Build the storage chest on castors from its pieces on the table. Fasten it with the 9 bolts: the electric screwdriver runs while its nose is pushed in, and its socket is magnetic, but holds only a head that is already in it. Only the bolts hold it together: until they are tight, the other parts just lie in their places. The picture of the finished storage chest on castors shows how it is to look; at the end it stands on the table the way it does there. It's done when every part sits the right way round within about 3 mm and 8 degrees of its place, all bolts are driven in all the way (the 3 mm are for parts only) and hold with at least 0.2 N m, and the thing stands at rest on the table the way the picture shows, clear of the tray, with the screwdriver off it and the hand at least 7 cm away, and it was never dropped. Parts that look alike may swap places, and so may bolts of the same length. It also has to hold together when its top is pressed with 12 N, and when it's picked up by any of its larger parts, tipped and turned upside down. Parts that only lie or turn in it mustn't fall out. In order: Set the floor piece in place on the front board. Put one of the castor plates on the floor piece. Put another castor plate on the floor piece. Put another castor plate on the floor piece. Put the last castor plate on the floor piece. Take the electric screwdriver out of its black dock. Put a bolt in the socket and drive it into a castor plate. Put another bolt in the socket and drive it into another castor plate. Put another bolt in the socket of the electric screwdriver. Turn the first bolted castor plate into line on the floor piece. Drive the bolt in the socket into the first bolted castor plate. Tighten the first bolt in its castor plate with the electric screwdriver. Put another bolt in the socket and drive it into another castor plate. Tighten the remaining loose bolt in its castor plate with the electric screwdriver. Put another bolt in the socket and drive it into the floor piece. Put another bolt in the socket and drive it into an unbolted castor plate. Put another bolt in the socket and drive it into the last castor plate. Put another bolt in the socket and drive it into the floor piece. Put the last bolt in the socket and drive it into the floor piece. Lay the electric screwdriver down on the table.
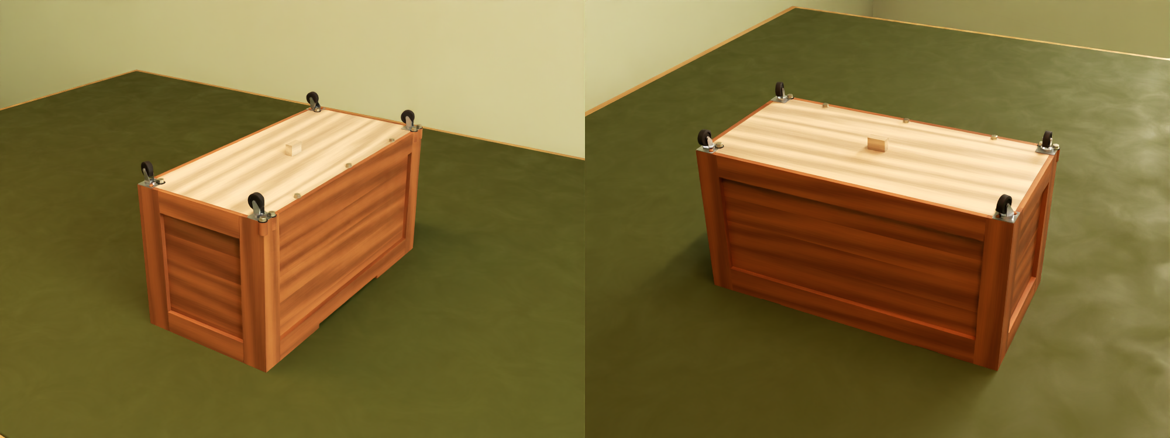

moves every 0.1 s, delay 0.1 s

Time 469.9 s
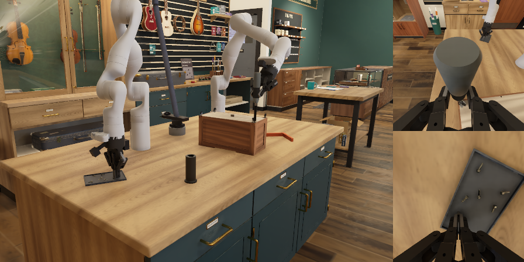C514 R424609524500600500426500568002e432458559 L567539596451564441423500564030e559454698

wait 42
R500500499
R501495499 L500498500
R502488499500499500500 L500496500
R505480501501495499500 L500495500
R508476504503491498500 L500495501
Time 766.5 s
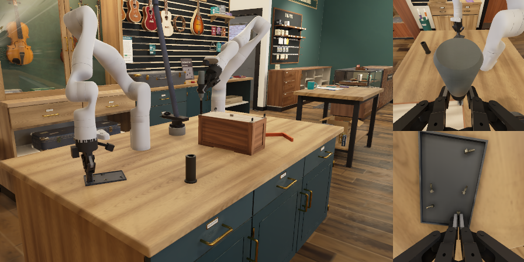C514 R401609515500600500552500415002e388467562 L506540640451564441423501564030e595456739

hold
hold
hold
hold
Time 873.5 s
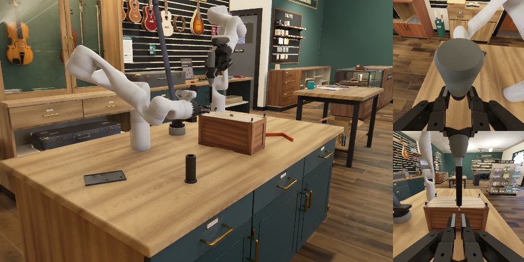C514 R508554580557512582582502443008e397504531 L518517588459566436416500554030e530443713

R479507479503502517500 L544513522500505500500
R482508482504502519500 L545514524500505500500
R484509484504503519500 L543514524500504500500
R485509487503504519500 L541515523500504501500
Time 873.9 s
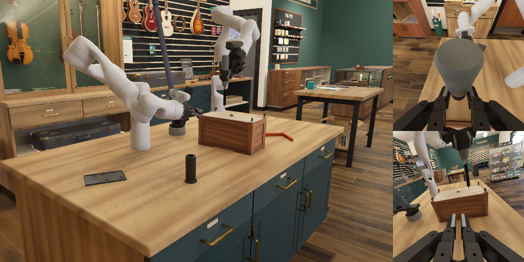C514 R499557572556522580576524440008e397494535 L536522598455566439419501559030e538443713

R486508488503504519500 L539516522500505501500
R486507488503504518500 L533518518501504500500
R486508488503505518500 L523520513501503500500e510506488
R486508487503506518500 L512518507
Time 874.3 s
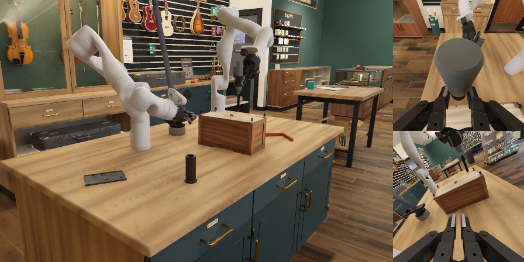C514 R493560566554533578563546437008e399486540 L551529606452565442423500564030e545445709

R486508486503506518500 L506515503
R486508486503507518500 L502507500
R486507486503507518500
R485507486503508518500 L500500500
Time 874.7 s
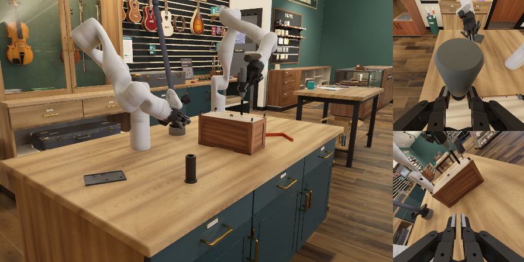C514 R487564561552543574542563435008e403479543 L553535607451566442424500564030e546446707

R485508487502508518500
R485508488502508517500 L500499500
R486507488502509517500
R485508488502510517500
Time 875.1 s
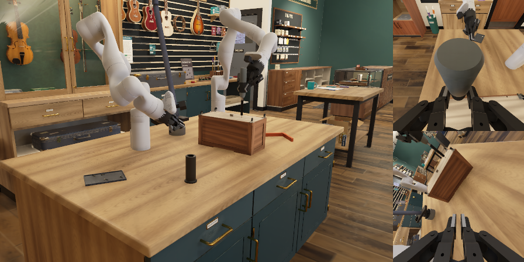C514 R481567555548553570516573434008e406473547 L553535607451566442423500564030e546446707

R485508489502510517500
R484508489502510516500
R483507488501510516500
R482507489501511516500
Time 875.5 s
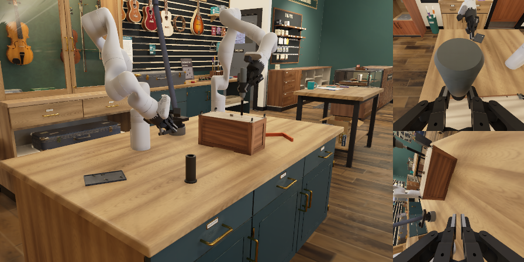C514 R475570550545562565488576436008e410469550 L553535607451566442423500564030e546446707

R482507491501511516500
R482508491501512516500
R483509491501512515500
R482509492501513515500
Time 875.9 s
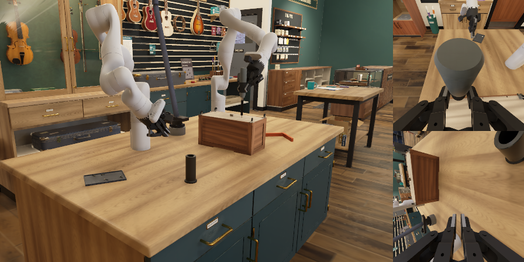C514 R467573546540570559460571442008e413465553 L553535607451566442423500564030e546446707

R482508493500513514505
R482507492499513514500
R482508493500513514500
R483508493500514514500
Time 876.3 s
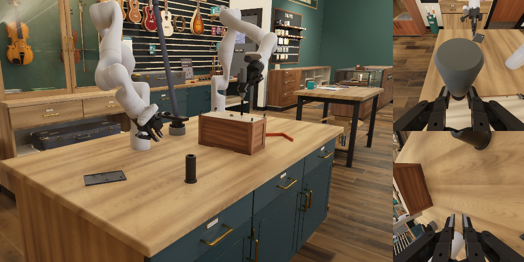C514 R460577543536578552437561453013e416461557 L553535607451566442423500564030e546446707

R483507493500514514497
R482507494499514513500
R481507494499515513500
R480507494498515512500
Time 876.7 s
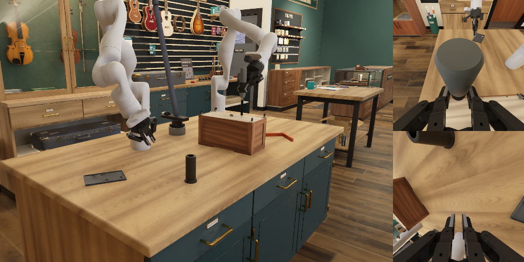C514 R452580540530584545418547468010e419458560 L553535607451566442423500564030e546446707

R482507495498515512500
R482507496498516512500
R481507497498516511500
R480507497498516511500
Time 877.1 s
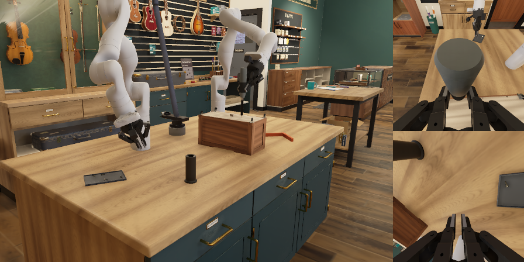C514 R445584538525589537406531488010e421455564 L553535607451566442423500564030e546446707

R480508497498516511500
R480508496497516510500
R479507496496516510500
R479507497496517509500
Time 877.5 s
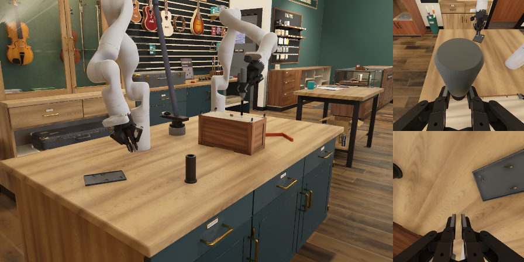C514 R436587536519594528402517511010e423453567 L553535607451566442423500564030e546446707

R480506497497517509500
R479506496496517509500
R481507497496517508500
R480508498496517508500
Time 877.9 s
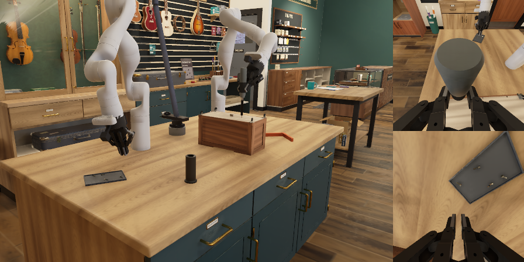C514 R427590535513597519406506534010e425451569 L553535607451566442423500564030e546446707

R480508497495517508500
R480507498495517507500
R480506498495518506500
R480507497494518506500
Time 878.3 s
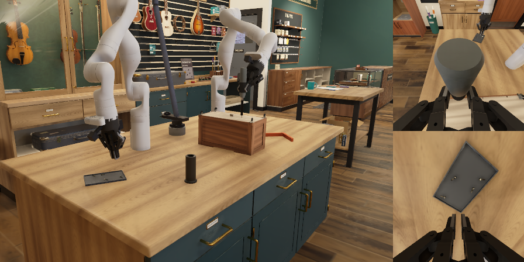C514 R418593534508599511418500557010e427450571 L553535607451566442423500564030e546446707

R480509497494518506500
R483514498495515505500
R487519498497510504500
R493519499498506502500
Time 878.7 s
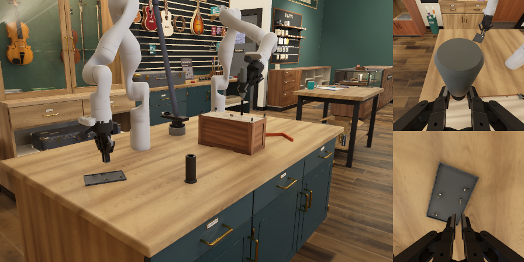C514 R411598532502600502433500575010e427452568 L553535607451566442423500564030e546446707

R497514499
R500508500
R500503500
R500501500
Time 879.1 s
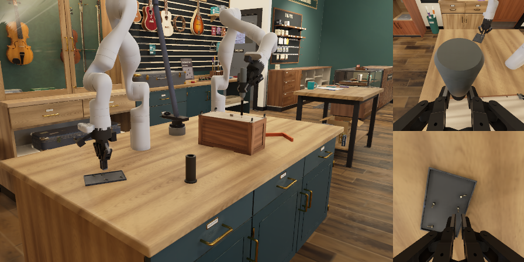C514 R409603532501600501436500577010e426454565 L553535607451566442423500564030e546446707

hold
R500500500
hold
hold
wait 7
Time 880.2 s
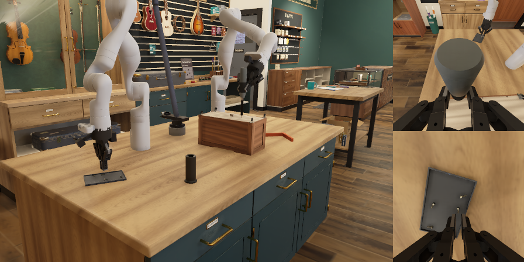C514 R409603532501600501436500577010e426454565 L553535607451566442423500564030e546446707

hold
hold
hold
hold
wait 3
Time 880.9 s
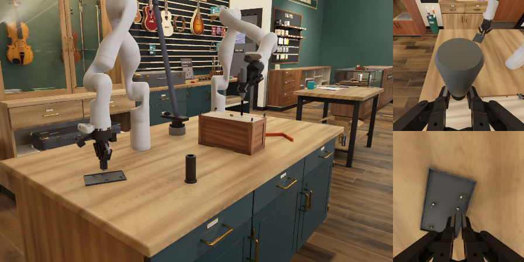C514 R409603532501600501436500577010e426454565 L553535607451566442423500564030e546446707

hold
hold
hold
hold
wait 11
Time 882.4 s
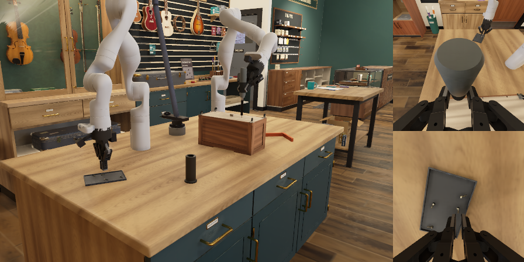C514 R409603532501600501436500577010e426454565 L553535607451566442423500564030e546446707

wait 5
R498501500 L500501500
R495503500 L500505498
R493506500 L500508498
R492508500499500500500 L500508499
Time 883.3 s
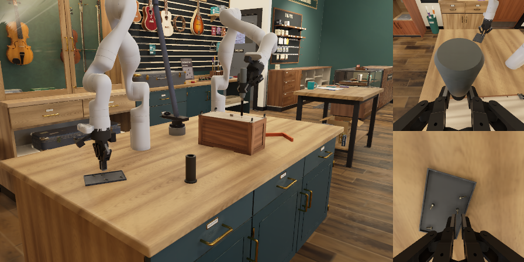C514 R408604532501600501436500577010e425455564 L553536606451566443424500564030e546447706

R494509500 L501505500
R497507500 L500504500
R502504499 L500502500
R503502497
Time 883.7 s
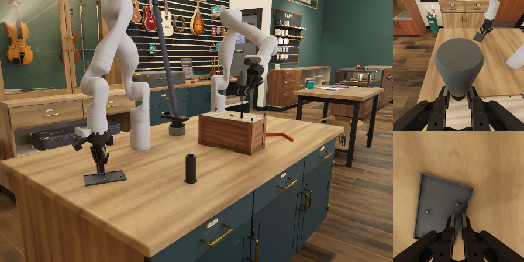C514 R406607532501600500436500577010e423456562 L553539606451566442423500564030e547447705

R506501496
R506502496 L500500500
R505500497
R502494498
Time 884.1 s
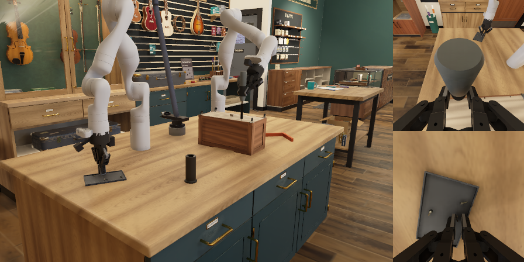C514 R408608531501600500436500577010e424457561 L553539606451566442423500564030e546447705

R503490499
R507490501
R509493501
R508496501
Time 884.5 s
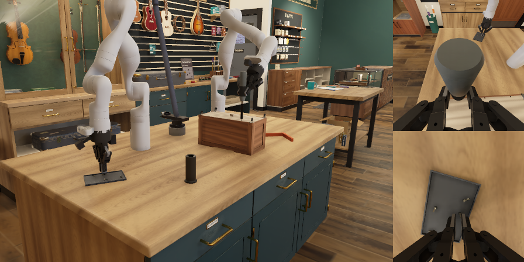C514 R410604530501600500436501577010e427454565 L553539606451566442423500564030e547447705

R505498501
hold
hold
hold
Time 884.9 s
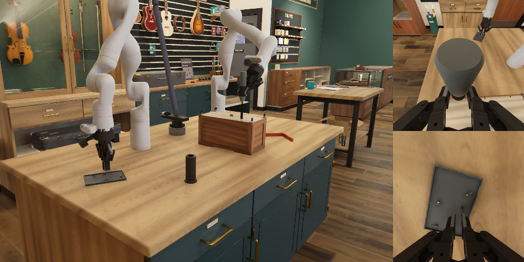C514 R412604531501600500436500577010e428454565 L553539606451566442423500564030e547447705

hold
hold
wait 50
R500500498500502500500 L501501500
R501500496500505500500 L501503500
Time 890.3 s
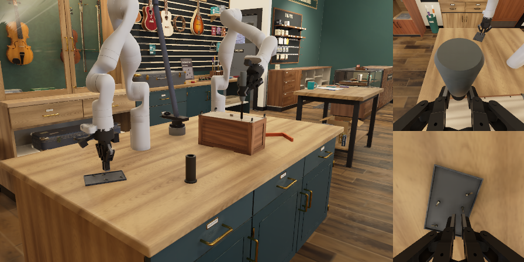C514 R412604531501600500436501577010e428454565 L553539606451566442423500564030e547447705

R503500492500510500500 L501504501
R505500489500515500500 L501503501
R506500487500517500500
R505500488500518500500 L500501500
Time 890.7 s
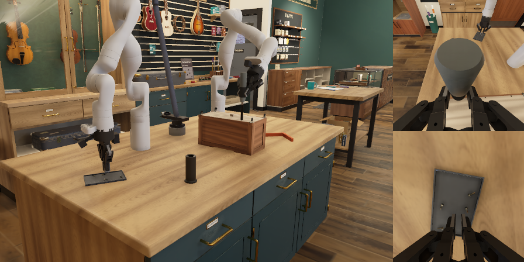C514 R413604527501600500450501587010e432456563 L553540606451565442424500564030e547448704

R506501488499519500500
R506501488499519500500
R505501489500517500500e508504495
R503500490500514500500
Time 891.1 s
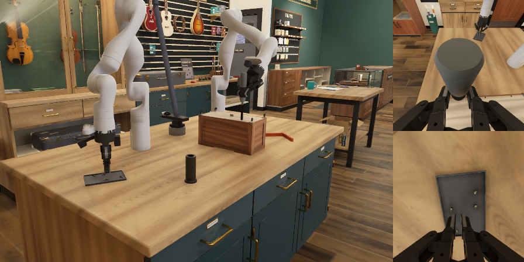C514 R416604522501600499475501597010e437458560 L553540606451565442423500564030e547448704

R502500491500510500500
R502500495500506500500
R501500497500503500500
hold
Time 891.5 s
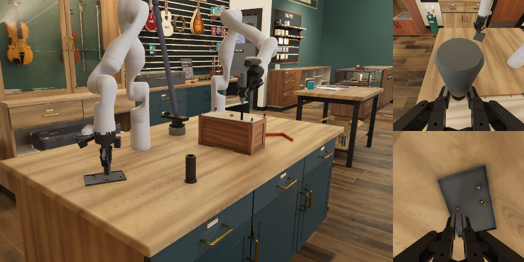C514 R416604519500600499488501599010e439459559 L553540606451565442423500564030e547448704

hold
hold
hold
hold
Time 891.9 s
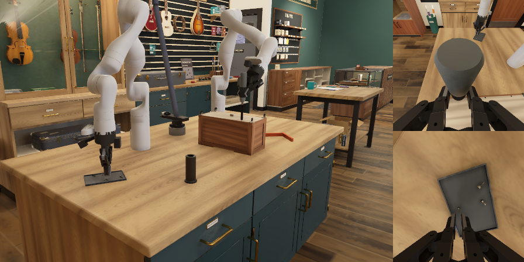C514 R416604519500600499489501599010e439459559 L553540606451565442423500564030e547448704

hold
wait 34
R498501502
R495503503 L499501501
R492506505
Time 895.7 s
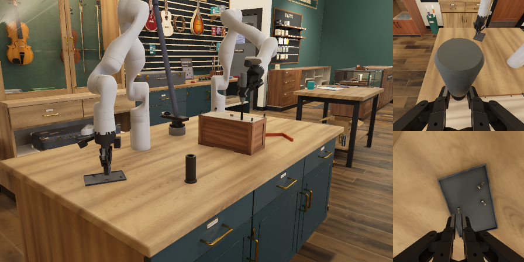C514 R416604519500600499489501599010e438459559 L553540606451565442423500564030e547448704

R492508505500500499500
R495508504 L499501501501500500500
R497507501 L498501501
R500505503
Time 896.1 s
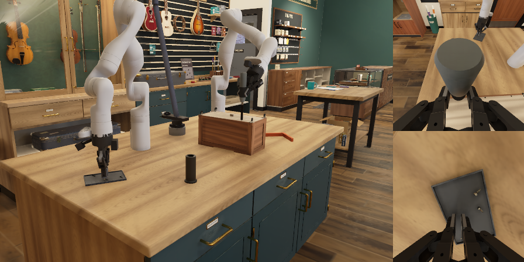C514 R413607521501600499489501599010e435460557 L553540607451565442423500564030e547447705

R498502505
R499501507
R498501507
R499499505
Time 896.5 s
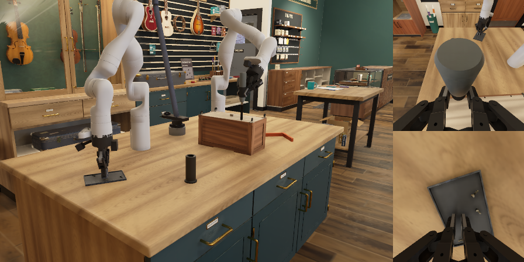C514 R413608523501600498489502599010e434459558 L553540607452566442423500564030e547447705

R500495502
R504491497
R507491494
R508493495
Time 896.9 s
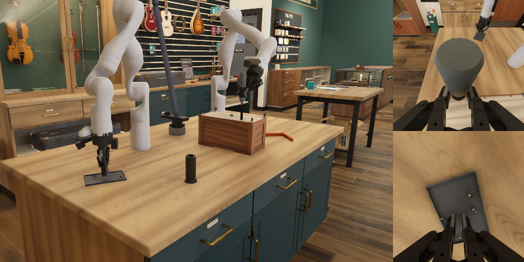C514 R413605523501600498489502599010e435458560 L553540607452566442423500564030e547447705

R507496497
R504498498
hold
hold
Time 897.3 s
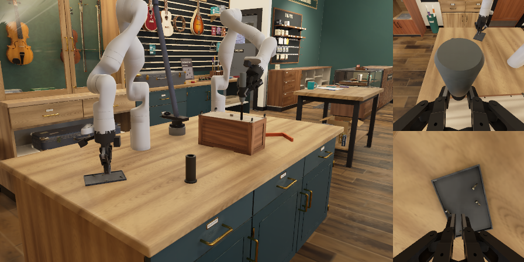C514 R416604522501600499489501599010e437458561 L553540607452566442423500564030e547447705

hold
hold
R500500500
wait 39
R500500501500498500500 L500501500
R499500502500496500500
R497500505500491500500 L500501499
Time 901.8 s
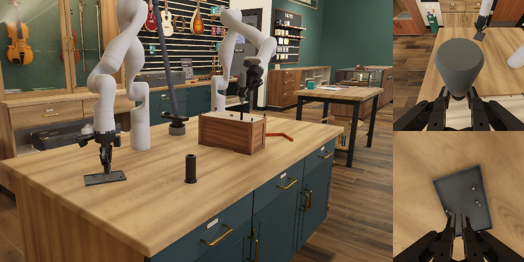C514 R416604522501600499487501599010e437457561 L553540607452566442423500564030e547447705

R496500507500486500500
R495500509500482500500 L499501499
R495500509500481500500 L499501498
R494500510500481500500
